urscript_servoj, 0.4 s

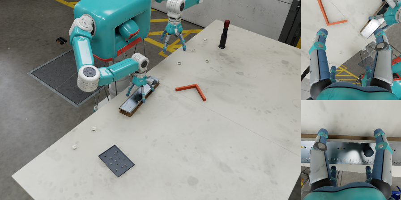R joints 65 53 -74 123 -108 84 28, 354 -181 34, 0 0 -100, -57 -82 0, 126, tips 0 -73 124, 72 0 123, 0 73 123, -73 0 124. L joints 101 28 -63 89 -79 101 -7, 419 12 279, 0 0 -100, 0 -100 0, 126, tips 0 73 123, 73 0 123, 0 -73 123, -73 0 123. Torso joints 386. Base. Camera 1112 -1037 1091, -45 56 -70, 78 63 0
servoj([1.1301, 0.9179, -1.2885, 2.1527, -1.8770, 1.4699, 0.4926]) # right
rq_move(0) # right
set_thumb([0.000, -0.073, 0.124]) # right
set_index([0.072, 0.000, 0.123]) # right
set_middle([0.000, 0.073, 0.123]) # right
set_ring([-0.073, 0.000, 0.124]) # right
servoj([1.7691, 0.4970, -1.1068, 1.5459, -1.3721, 1.7659, -0.1187]) # left
rq_move(0) # left
set_thumb([0.000, 0.073, 0.123]) # left
set_index([0.073, 0.000, 0.123]) # left
set_middle([0.000, -0.073, 0.123]) # left
set_ring([-0.073, 0.000, 0.123]) # left
set_torso([0.386])
set_base([0.000, 0.000, 0.0000])

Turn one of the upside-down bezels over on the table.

servoj([1.1530, 0.9296, -1.2669, 2.1718, -1.8409, 1.4904, 0.5008]) # right
set_index([0.072, 0.000, 0.124]) # right
servoj([1.7691, 0.4974, -1.1066, 1.5467, -1.3720, 1.7658, -0.1183]) # left
